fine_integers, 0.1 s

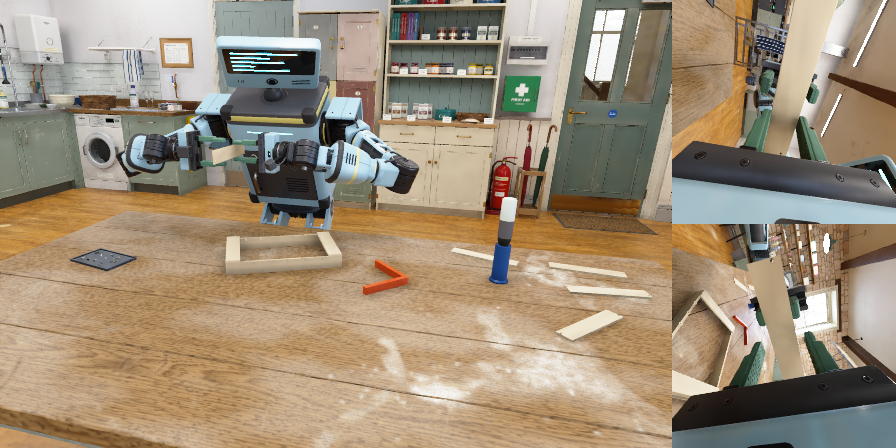R 503 -19 289, -1 100 0, 0 0 100, 56. L 467 16 289, 0 -100 0, 0 0 100, 36. Base. Camera 1670 596 491, -93 -22 -31, -23 97 2
50340,-1946,28941,62,-22138,-22215,5617,46748,1601,28943,15690,38,-18,3616,0,0,0

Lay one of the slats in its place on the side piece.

50145,-5123,28693,88,-22629,-21740,5617,46875,3914,27443,17385,275,-249,34,-1,-1,0
